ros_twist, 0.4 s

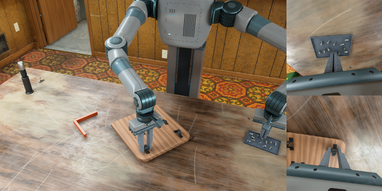R 743 -2 36, 0 0 -100, 78 -63 0, 27. L 479 489 18, -31 4 -95, -14 -99 1, 3. Base. Camera 1486 259 857, -77 -28 -57, -33 94 -1

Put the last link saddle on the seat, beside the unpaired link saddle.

right_twist: {linear: {x: -0.004, y: -0.013, z: 0.064}, angular: {x: 0.00, y: 0.00, z: 0.00}}
right_gripper: {position: 0.027}
left_twist: {linear: {x: 0.000, y: 0.000, z: 0.000}, angular: {x: 0.00, y: 0.00, z: 0.00}}
left_gripper: {position: 0.000}
cmd_vel: {linear: {x: 0.000, y: 0.000}, angular: {z: 0.000}}
